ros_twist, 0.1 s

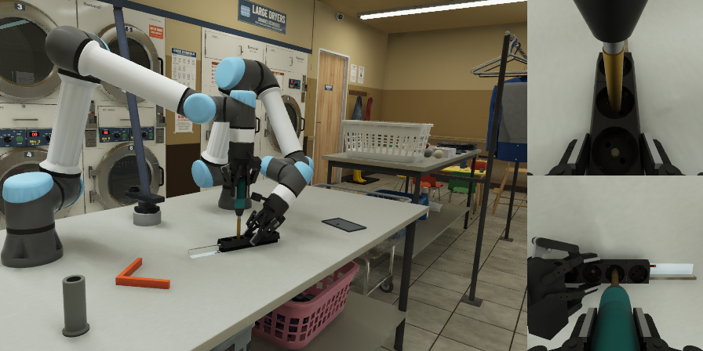R 427 30 947, -1 0 -100, -32 -95 0, 32. L 441 77 794, -22 -67 -70, -95 32 -1, 45. Camera 1199 -854 1196, -60 78 -17, 79 62 4

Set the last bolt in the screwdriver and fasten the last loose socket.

right_twist: {linear: {x: 0.000, y: 0.000, z: 0.082}, angular: {x: 0.00, y: 0.00, z: 0.00}}
right_gripper: {position: 0.022}
left_twist: {linear: {x: 0.000, y: 0.000, z: 0.000}, angular: {x: 0.00, y: 0.00, z: 0.00}}
left_gripper: {position: 0.042}
